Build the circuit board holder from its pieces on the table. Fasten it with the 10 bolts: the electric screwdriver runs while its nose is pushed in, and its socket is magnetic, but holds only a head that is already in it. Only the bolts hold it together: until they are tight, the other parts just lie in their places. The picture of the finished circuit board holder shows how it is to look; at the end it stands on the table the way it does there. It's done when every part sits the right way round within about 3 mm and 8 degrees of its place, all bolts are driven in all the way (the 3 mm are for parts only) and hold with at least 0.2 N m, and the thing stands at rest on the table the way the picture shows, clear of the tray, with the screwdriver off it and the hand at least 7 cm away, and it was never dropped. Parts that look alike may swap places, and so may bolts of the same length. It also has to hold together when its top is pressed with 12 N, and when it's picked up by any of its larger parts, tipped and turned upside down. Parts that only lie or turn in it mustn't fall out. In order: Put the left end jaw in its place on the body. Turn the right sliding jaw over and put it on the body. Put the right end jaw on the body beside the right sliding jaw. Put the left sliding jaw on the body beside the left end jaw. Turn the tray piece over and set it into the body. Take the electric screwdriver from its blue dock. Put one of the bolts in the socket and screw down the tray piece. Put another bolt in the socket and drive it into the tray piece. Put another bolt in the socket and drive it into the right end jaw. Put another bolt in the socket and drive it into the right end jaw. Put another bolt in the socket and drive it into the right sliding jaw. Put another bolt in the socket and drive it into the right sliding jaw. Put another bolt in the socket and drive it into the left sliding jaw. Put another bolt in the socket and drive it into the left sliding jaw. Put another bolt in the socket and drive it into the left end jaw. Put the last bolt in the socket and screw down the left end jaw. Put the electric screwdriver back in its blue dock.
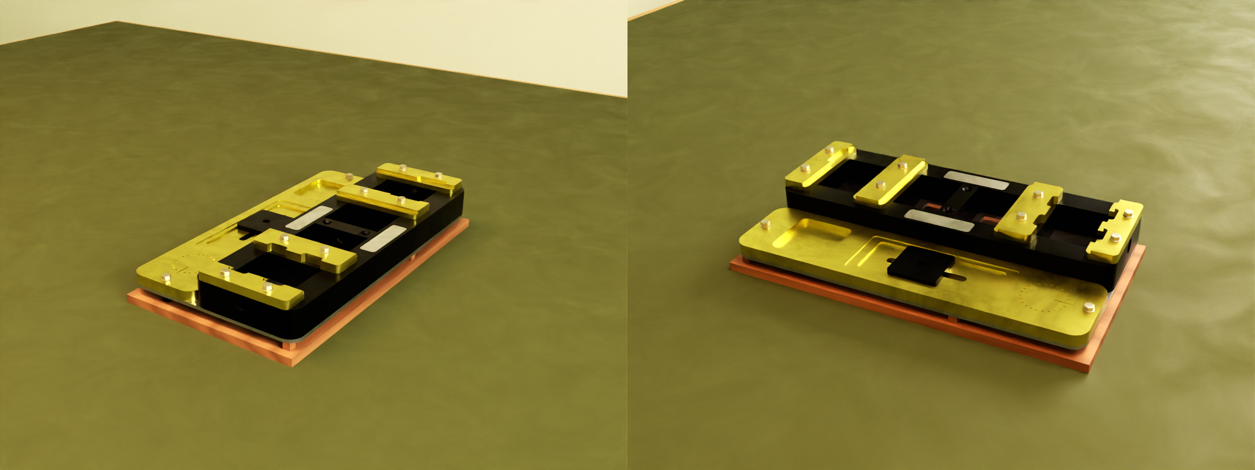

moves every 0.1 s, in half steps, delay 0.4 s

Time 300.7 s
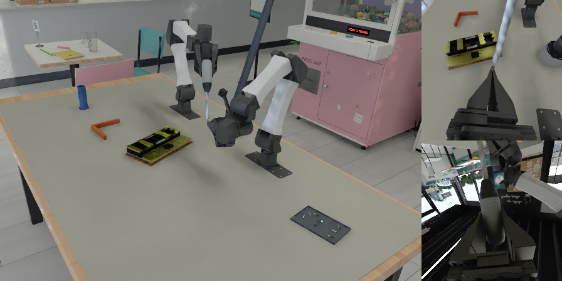C527 R500603584509505401600498509037 L502641564439548564578520560002

R499424502474500489500 L499486502
R500436500477500491500 L499482504504502505500
R502448497483500493500 L498478506504502508500
R500460497486502495500 L497474505506502509500
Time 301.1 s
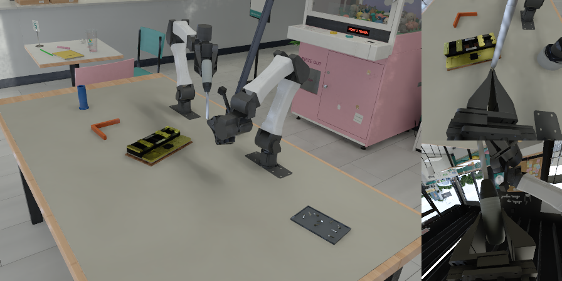C527 R500603584509505401600498509037 L502640565440547564578518560002

R501466498489500495500 L495470504507502510500
R500468497
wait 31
R501478498492500497500 L495466507509502511500
R501510498504500501500 L496450512516502516500
R500546497515498506500 L496432517521504522500
R500584503527498510500 L497416522526504529500
R501608506535498513500 L495404524531504532500
R500612507538498512500 L495404521
R501600506534498512500 L496414517530504531500
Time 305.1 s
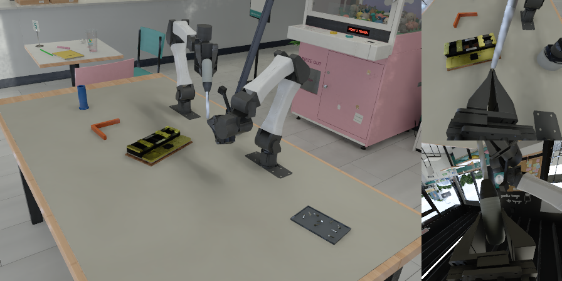C527 R500604584510505401600499510037 L502639565440547565578518560002

R504560501520498507500 L496434512521502525500
R504516498504500501500 L495454507514502518500
R502472497491500496500 L498474503507500510500
R500440497481502492500 L499486502502500504500
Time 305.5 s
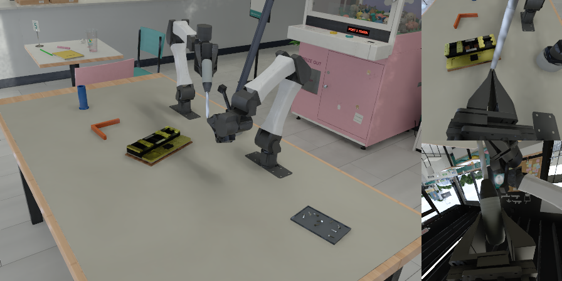C527 R500604584510506401599499510037 L502638566440547565578517560002

R500436497480500491500 L500488500
R500436497
R501436498479500492500
hold
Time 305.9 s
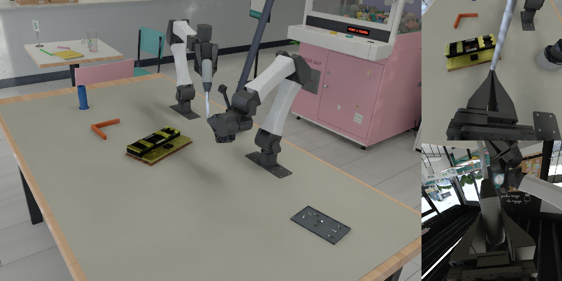C527 R500603584510505401599498510037 L502639566439548564578519560002

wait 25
R500434497 L500488503503502502500
R500426500475500490500 L499494502502500501500
R500420500474500489500 L500498500500500500514
R502418501 L500500500500500500511
L500500500499500502500
hold
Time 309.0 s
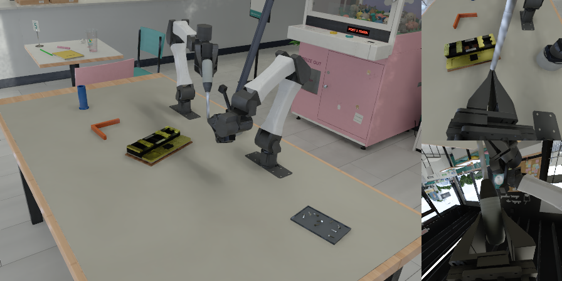C527 R500603584510505401599498510037 L502639566440548564578519560002

R500418500
hold
hold
hold
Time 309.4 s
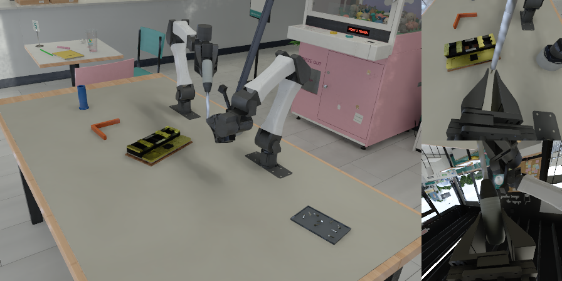C527 R500603584510505401599498510037 L502639565439548564578519560013

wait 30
L503500495
L508502481498498499500
L517504463498496499500
L528504444496496499500
R497418500474500491500 L534508431490498500500
R486420502477500494500 L536514425480504503500
R474430506483500496500 L532520424469508505500
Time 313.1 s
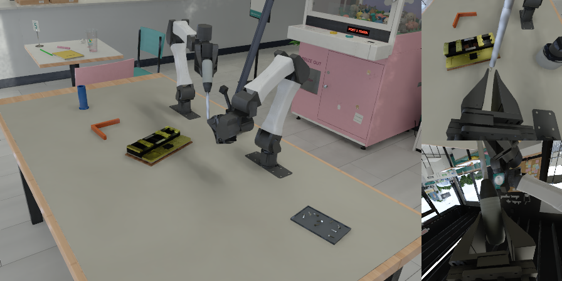C527 R500603584510505401599498510037 L504640563439548563577519561013

R457448512494502498500 L526528422462510505500
R446464518502502501500 L522534425459512503500
R442472523506502502500 L524538424458514500500
R444476527509502501500 L527538424460514498500
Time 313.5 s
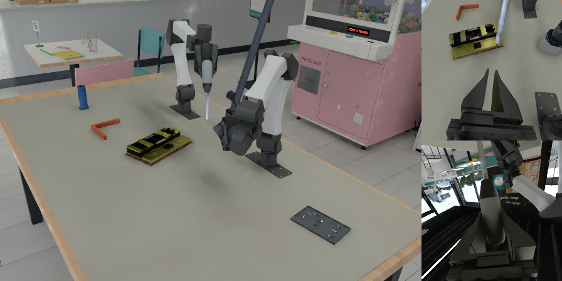C527 R498605584511509401599500511037 L510643549439554557577527558013

R450478529508502499500 L532538420458514497500
R459482527505502496500 L537538421459514495500
R469486522502500497500 L543538418460516494500
R478484514496500495500 L547538416463516491500
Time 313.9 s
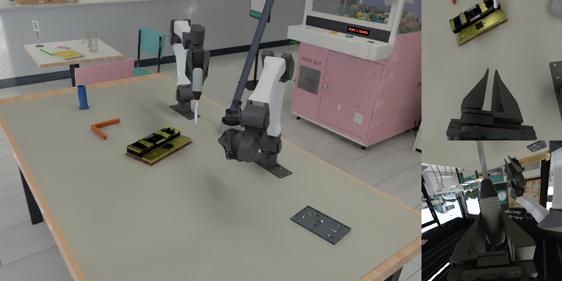C527 R488616589508532406599503510037 L514649536442567547581540543013

R484474498 L556542414464518489500
R488468486480502498500 L564542413462518488500
R491468481 L572542412463518486500
R495466479477502498500 L576538410466518483500
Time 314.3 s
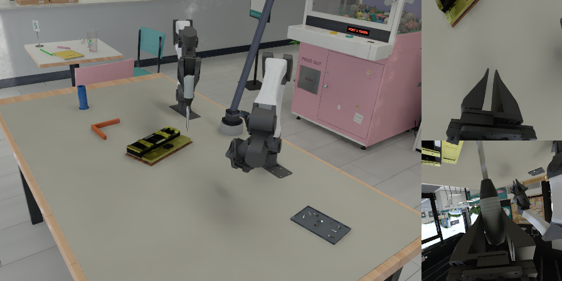C527 R482625597508548413600500509037 L521656522449579534586545524013

L579534409469518481500
L582530411471520479500
L586530416473520479500
L590528422476518478500
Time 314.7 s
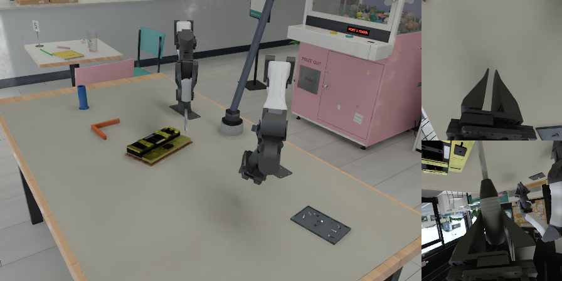C527 R480629598507550414600500508037 L534663507459589521591541505013

R499442477 L594526427479518478500
L596522431480518476500
L598520435483518476500
L592518443486516475500
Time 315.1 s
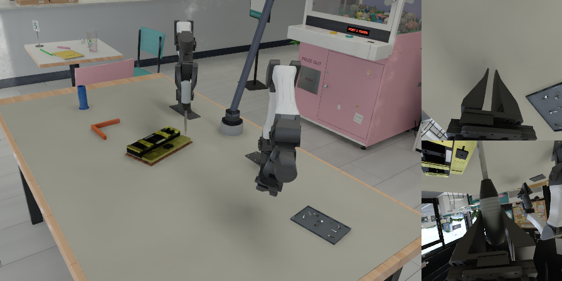C527 R480629598507551414600500508037 L549669492473596510595528487013

L581514452489512480500
L567510461493510483500
L555506471495508487500
L542504478495506489500
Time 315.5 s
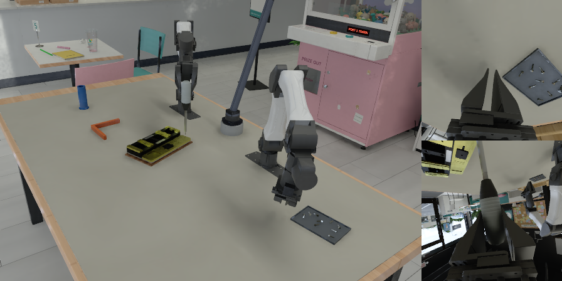C527 R480629598507551414600500508037 L566672481488599501596511474013

L526502487
hold
L507502490498502499500
L507502490
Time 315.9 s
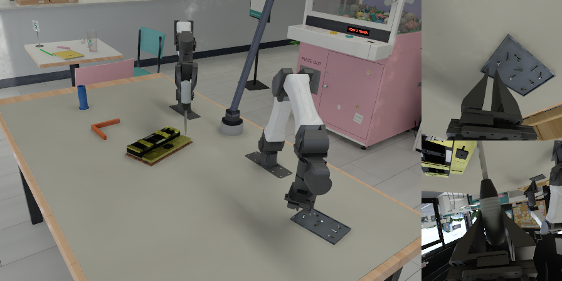C527 R480629598507551414600500508037 L576673477497600498595502469013

hold
hold
hold
hold
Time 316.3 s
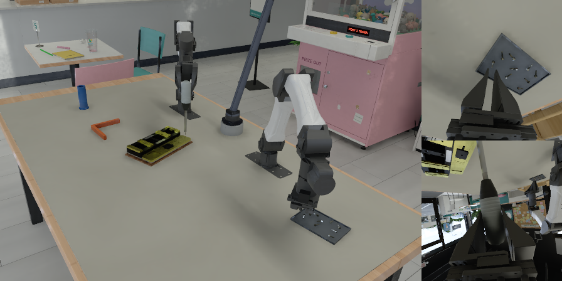C527 R480629598507551414600500508037 L577673476498600497595501468013

hold
hold
hold
hold
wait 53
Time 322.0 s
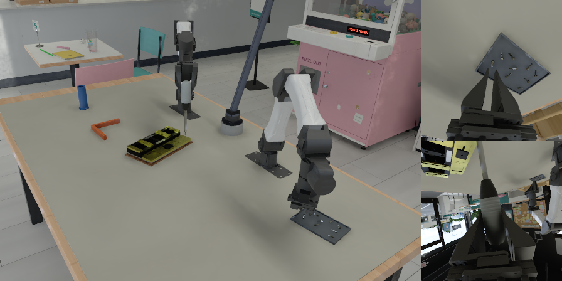C527 R480629598507551414600500508037 L577673476498600497595501468013

hold
hold
hold
hold
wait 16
